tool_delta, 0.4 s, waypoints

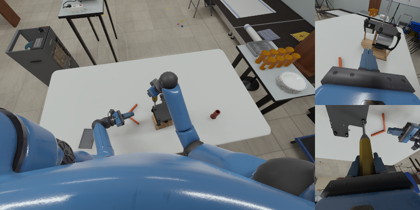R -27 610 400, -32 89 34, -74 0 -67, 36. L -177 822 359, 84 28 47, 49 1 -87, 2. Base. Camera 977, 0 89 46, 100 0 0

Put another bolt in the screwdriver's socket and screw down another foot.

R500500501500500500490 L500500500500500500498 B500500500
